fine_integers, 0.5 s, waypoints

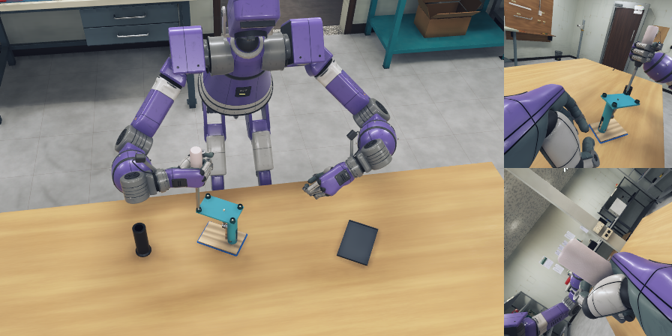R 447 -160 315, -75 67 1, 67 74 2, 0, tips 35 64 103, 20 37 69, 6 36 68, -10 32 62. L 490 119 192, -43 -59 -69, -76 65 -9, 2, tips 18 -34 106, 18 -59 108, 6 -43 74, -10 -40 66. Base. Camera 1502 -246 1362, -68 13 -72, 17 99 3
44685,-15960,31478,-5501,-14922,-5914,0,3489,6351,10295,1990,3723,6863,557,3627,6799,-952,3246,6226,48998,11888,19150,9537,-21900,5272,222,1787,-3401,10617,1819,-5947,10753,613,-4300,7360,-1006,-4006,6575,0,0,0

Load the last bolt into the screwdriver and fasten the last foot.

44521,-15730,31278,-5486,-14990,-5934,0,3410,6546,10190,2085,4608,5599,579,4531,5804,-1041,4081,5380,49017,11867,19150,9536,-21898,5273,251,1794,-3384,10617,1809,-5914,10737,594,-4346,7336,-1007,-4031,6538,-21,-43,2
